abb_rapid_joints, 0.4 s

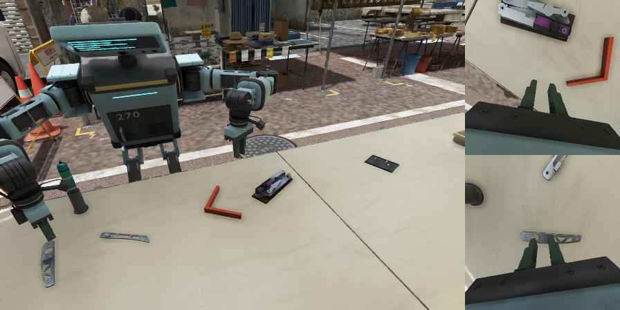R joints 110 41 -79 78 82 -92 -84, 604 -291 843, 0 0 -100, 87 50 0, 22. L joints 115 67 -81 115 90 -94 80, 456 340 893, 0 0 -100, 53 -85 0, 24. Torso joints 356. Base. Camera 1272 64 1413, -82 25 -52, 31 95 -3
T_ROB_R: MoveAbsJ [109.9,41.1,-78.7,78.2,81.6,-92.2,-83.7], vmax, fine, tool0;
T_ROB_R: g_MoveTo 22.4;
T_ROB_L: MoveAbsJ [115.4,67.2,-81.3,115.4,89.7,-94.3,79.8], vmax, fine, tool0;
T_ROB_L: g_MoveTo 23.8;
Set_torso [356.3];
Set_base [0.0,0.0,0.0];

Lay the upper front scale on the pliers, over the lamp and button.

T_ROB_R: MoveAbsJ [109.0,38.4,-80.3,70.2,80.6,-89.1,-74.1], vmax, fine, tool0;
T_ROB_L: MoveAbsJ [115.6,67.3,-81.2,115.4,89.8,-94.4,79.9], vmax, fine, tool0;
Set_torso [355.3];
Set_base [0.0,0.2,0.0];
